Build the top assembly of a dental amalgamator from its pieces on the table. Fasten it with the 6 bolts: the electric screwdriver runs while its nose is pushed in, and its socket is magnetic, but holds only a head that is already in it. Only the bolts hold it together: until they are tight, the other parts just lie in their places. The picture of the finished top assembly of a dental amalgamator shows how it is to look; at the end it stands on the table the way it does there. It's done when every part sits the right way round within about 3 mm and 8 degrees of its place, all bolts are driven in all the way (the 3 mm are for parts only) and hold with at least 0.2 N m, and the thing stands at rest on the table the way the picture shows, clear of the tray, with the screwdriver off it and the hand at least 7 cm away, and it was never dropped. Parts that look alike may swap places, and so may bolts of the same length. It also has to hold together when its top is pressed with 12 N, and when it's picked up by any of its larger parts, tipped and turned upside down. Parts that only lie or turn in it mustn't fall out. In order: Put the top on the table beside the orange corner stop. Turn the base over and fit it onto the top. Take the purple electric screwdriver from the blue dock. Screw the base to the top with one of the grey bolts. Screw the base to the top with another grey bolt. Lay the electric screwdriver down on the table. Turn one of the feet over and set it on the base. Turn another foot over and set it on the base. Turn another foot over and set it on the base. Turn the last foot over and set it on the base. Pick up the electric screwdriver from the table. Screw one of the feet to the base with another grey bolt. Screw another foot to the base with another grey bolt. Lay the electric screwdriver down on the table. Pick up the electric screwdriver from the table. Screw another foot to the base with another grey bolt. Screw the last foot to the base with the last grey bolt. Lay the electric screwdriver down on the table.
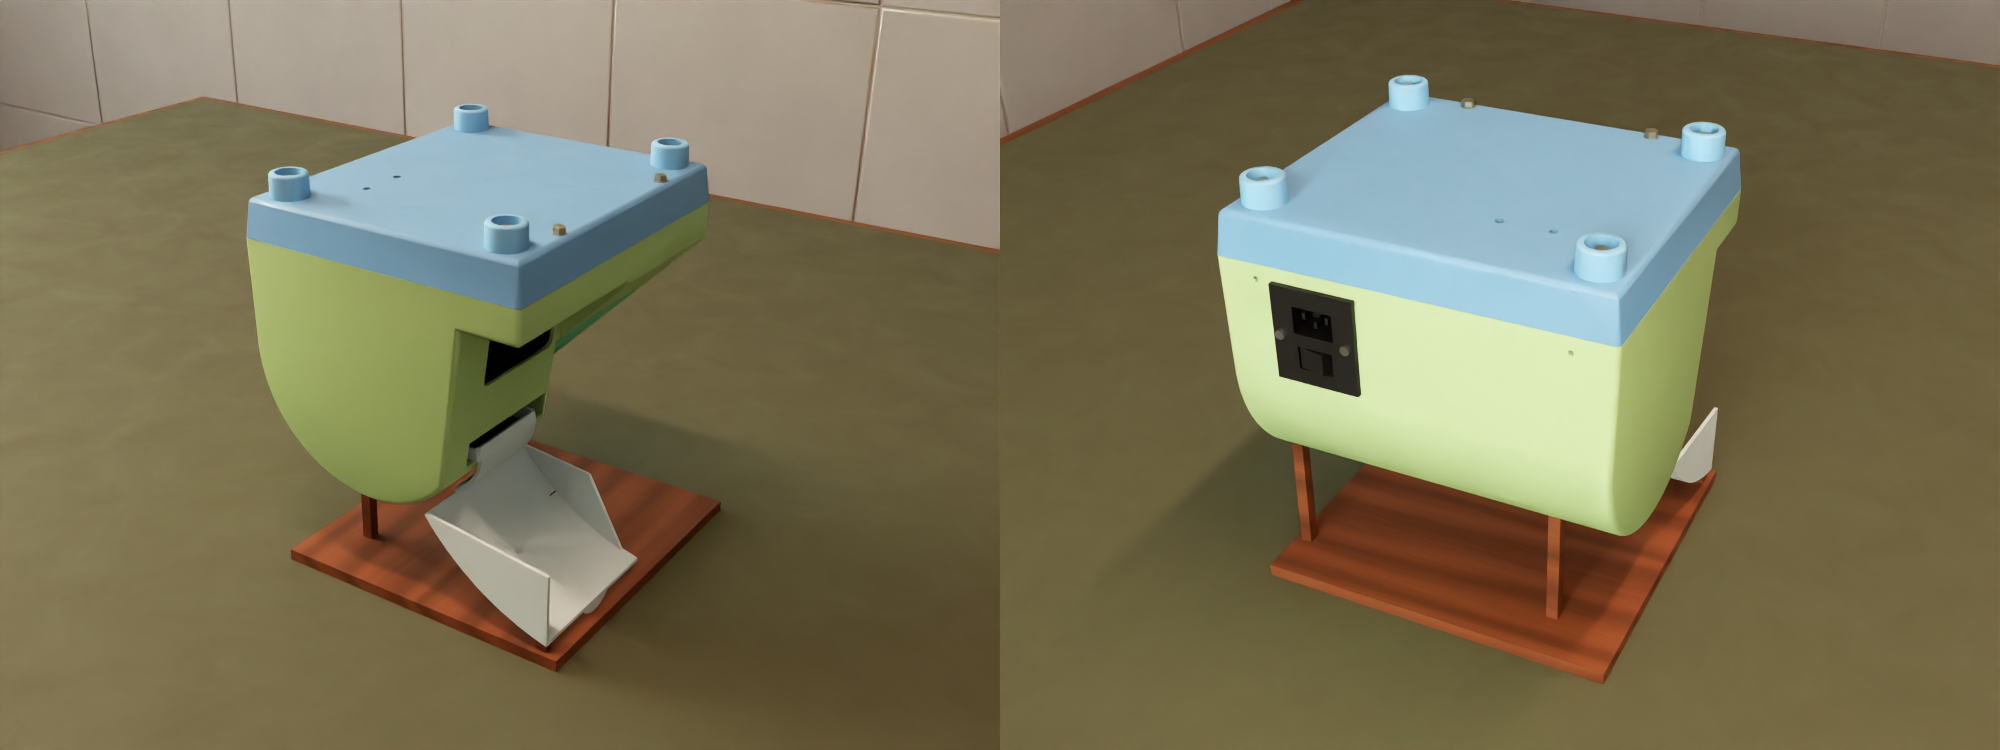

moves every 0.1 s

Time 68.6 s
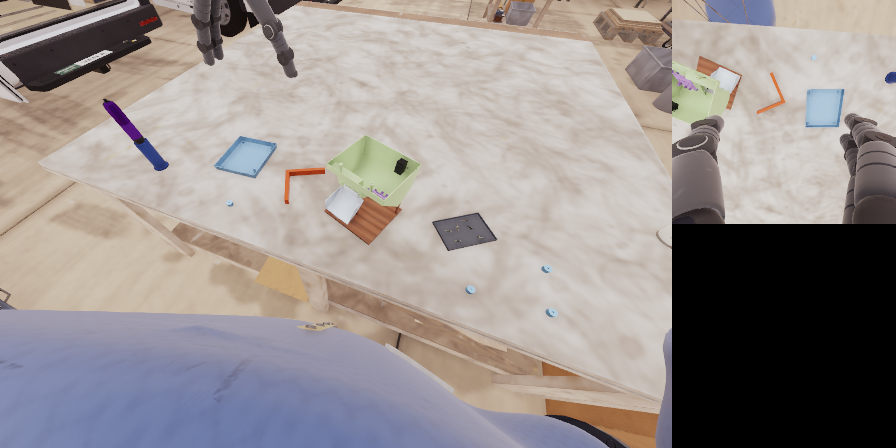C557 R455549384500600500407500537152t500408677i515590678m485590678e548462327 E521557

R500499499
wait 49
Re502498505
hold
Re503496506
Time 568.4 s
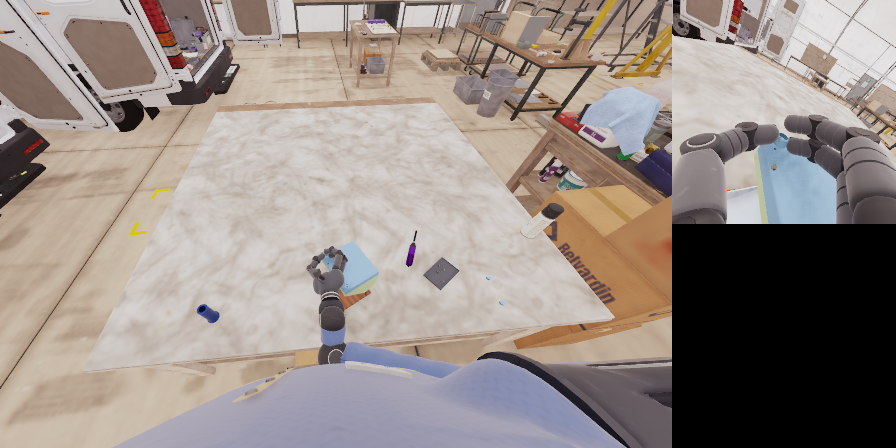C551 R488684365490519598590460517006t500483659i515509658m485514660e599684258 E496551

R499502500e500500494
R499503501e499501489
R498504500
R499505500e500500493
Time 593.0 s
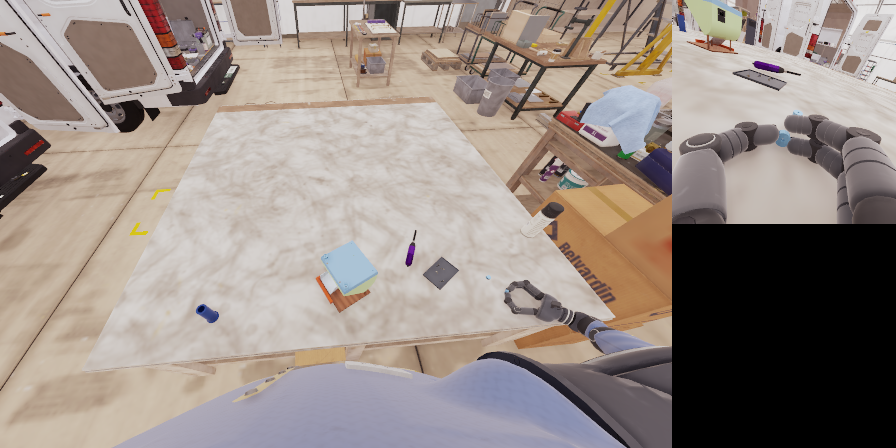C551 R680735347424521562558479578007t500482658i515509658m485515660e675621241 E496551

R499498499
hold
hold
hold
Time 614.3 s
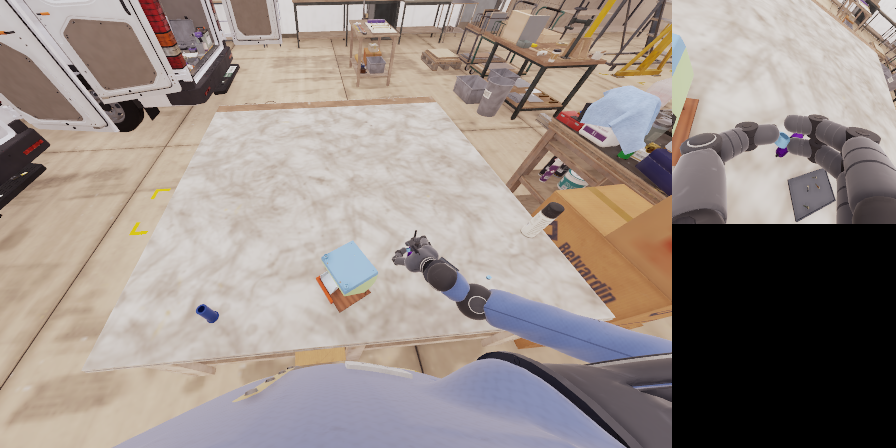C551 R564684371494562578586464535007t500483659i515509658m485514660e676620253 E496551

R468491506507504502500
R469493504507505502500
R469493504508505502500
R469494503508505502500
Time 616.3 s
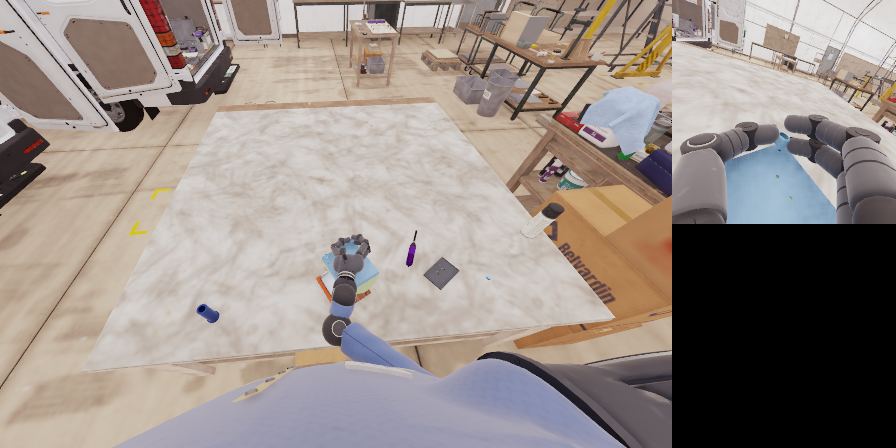C551 R514684382516519597597476489006t500483659i515509658m485514660e587688239 E496551

hold
hold
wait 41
R500501499
R500503499
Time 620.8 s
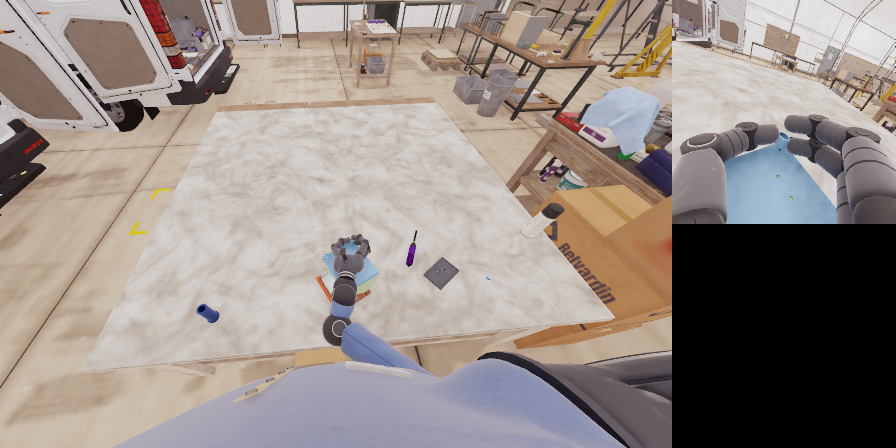C551 R514685382516519597597476489006t500483659i515509658m485514660e587688239 E496551

R501504500
R501504500
R501504500
R500502499
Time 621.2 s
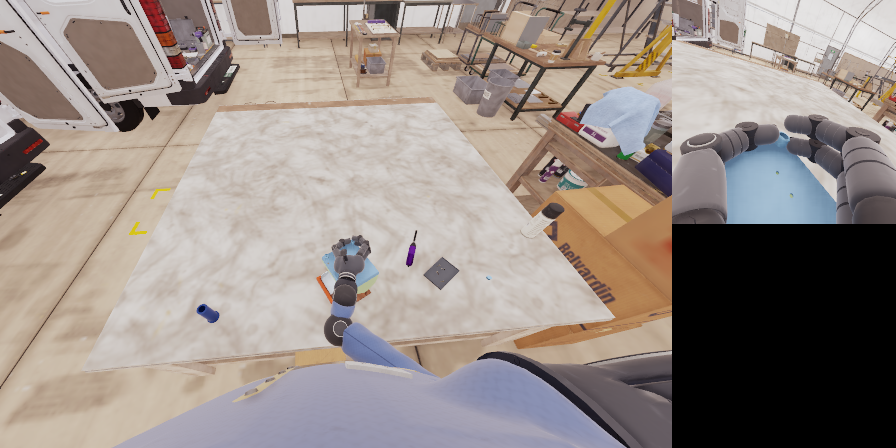C551 R515687382516519597597476489006t500483659i515509658m485514660e588688239 E496551

R499498499
hold
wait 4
Rm500494497
R500499499t500501499m500498499
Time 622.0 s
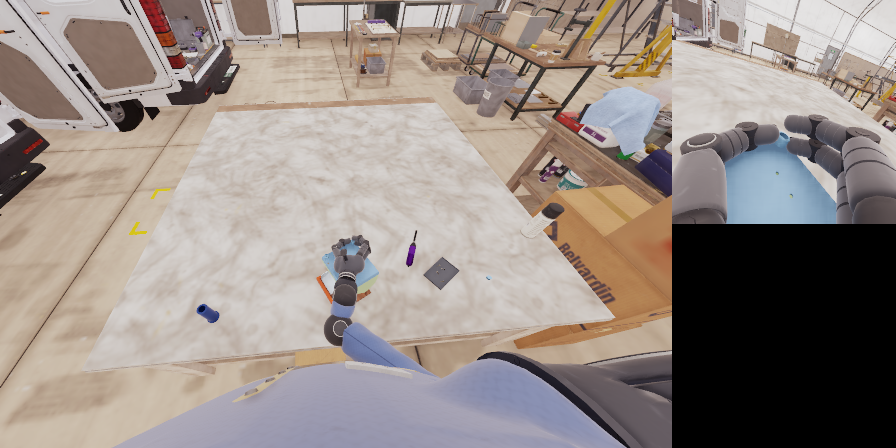C551 R515687382516520597597476489006t500483659i515509658m485514660e588688239 E496551

Rt500499500i500501500m500501500
Rt500498500i500502500m500502500
R499499499t500497500i500504500m500503500
Rt500496500i500505500m500504500
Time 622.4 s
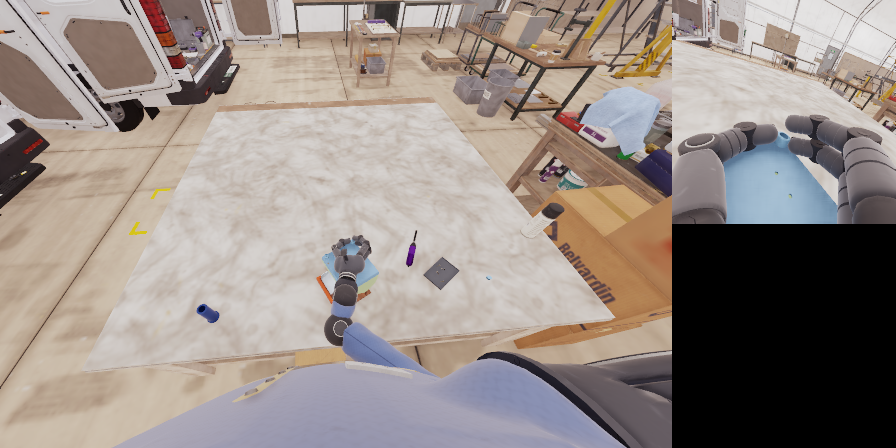C551 R515687382516520597597476489011t500481659i515511658m485517660e588688239 E496551

Rt500490501i500512501m500509500
Rt500493500m500507500
Ri500509502
hold
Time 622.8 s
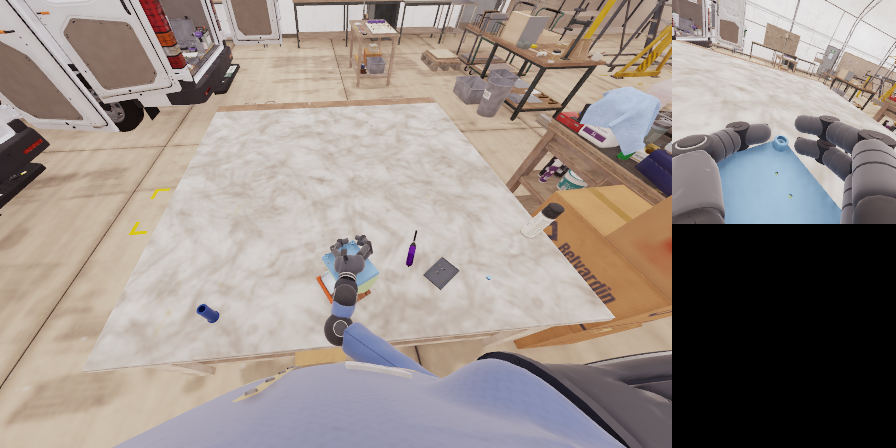C551 R515687382516520597597476489028t500473659i515522659m485524660e588688239 E496551

Rt500499499
hold
Rt500500499
hold
hold
Rt500501501
hold
hold
hold
Rt500501500
hold
hold
hold
hold
hold
hold
hold
hold
hold
hold
hold
hold
hold
hold
hold
Rt500500499
hold
hold
hold
hold
hold
Rt500500501
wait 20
Rt500500499
hold
hold
hold
hold
hold
Rt500499501
hold
hold
hold
hold
hold
hold
Rt500501500
hold
hold
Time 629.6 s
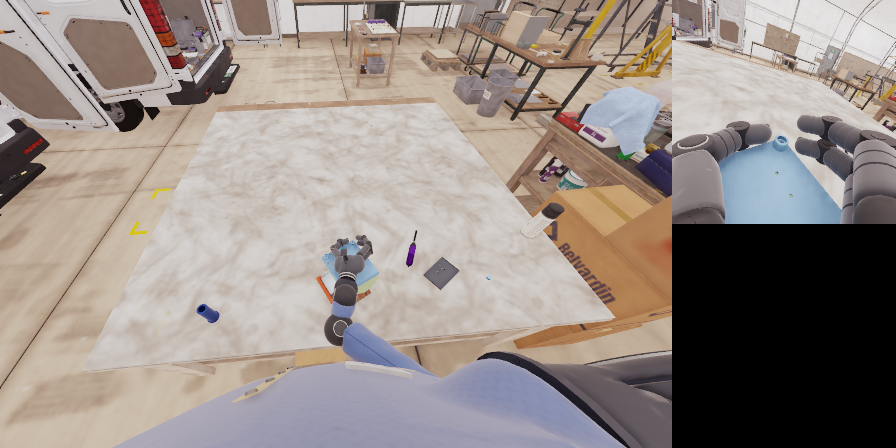C551 R515687382516520597597477489028t500474659i515524660m485525660e588688239 E496551

R499497499
R499495499
R500490499
R501485498501499499500
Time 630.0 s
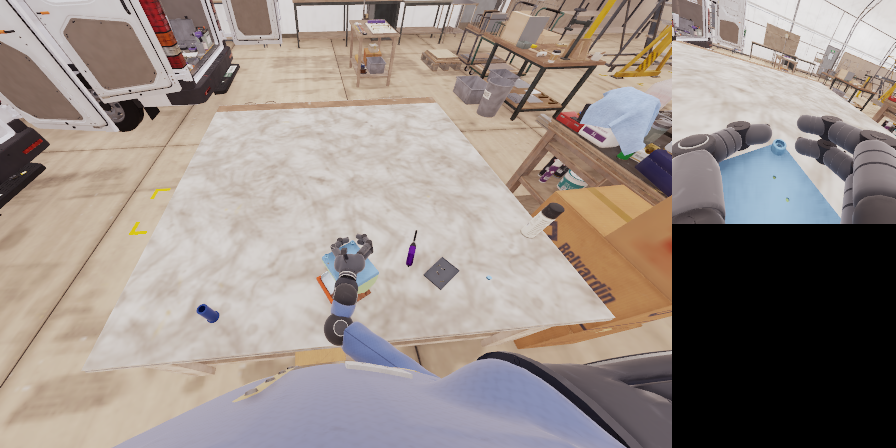C551 R515684382515519597597476489028t500474659i515524660m485525660e588688239 E496551

R504482498501497498500
R509480498502494496500
R516481497502490494500e547485496
R523484496502487493500t500499500i500501500m500501500e557479482
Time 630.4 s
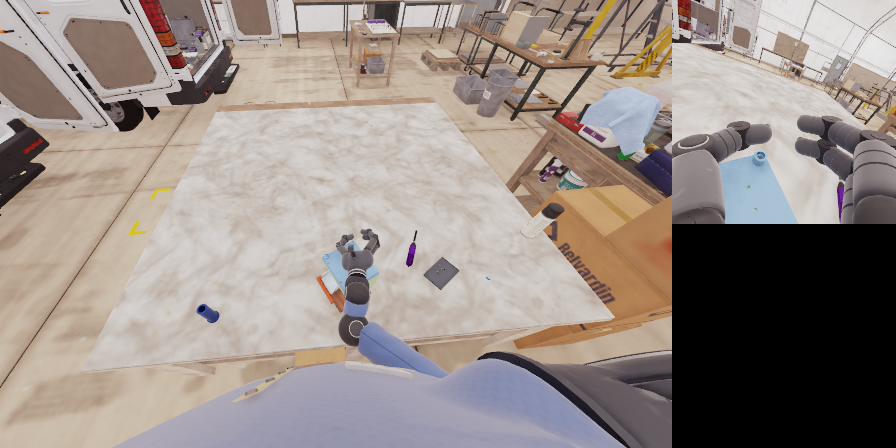C551 R520677381506517598595470499028t500474659i515524660m485525660e599685238 E496551

R530487495502485492500e566472474
R534489494502483491500i500501500e575463474
R533493494501484491500
R531498495500487492500
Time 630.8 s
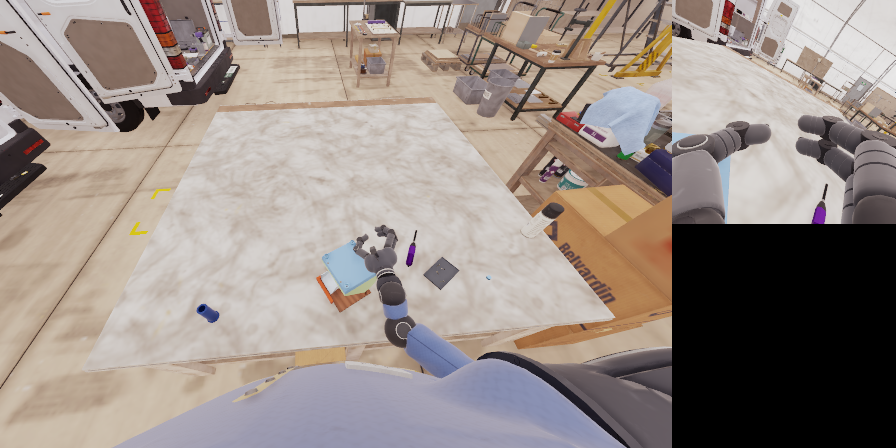C551 R533673380487516598589458519030t500473659i515525660m485525660e626671229 E496551

R529500497500488493500
R530501497499489493500
R531501496498490494500
R531502495498490494500
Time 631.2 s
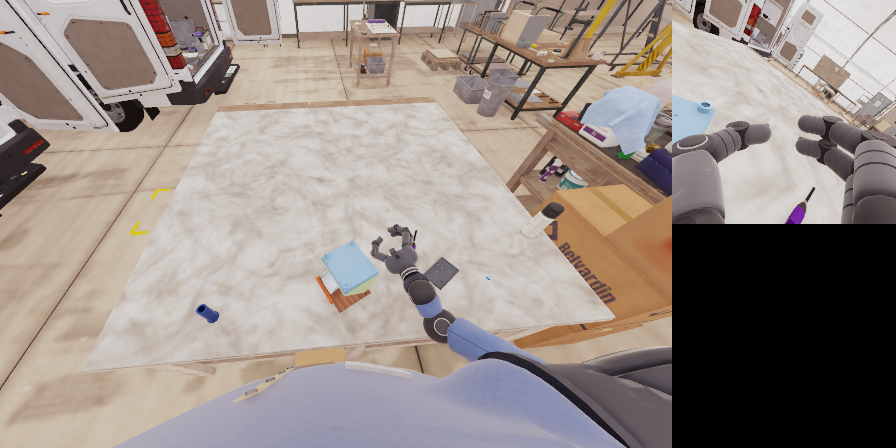C551 R546674378474520595581451532030t500473659i515525660m485525660e654650233 E496551

R533504496497490493500
R535505497497490493500
R537506496496490493500
R539507495495490493500
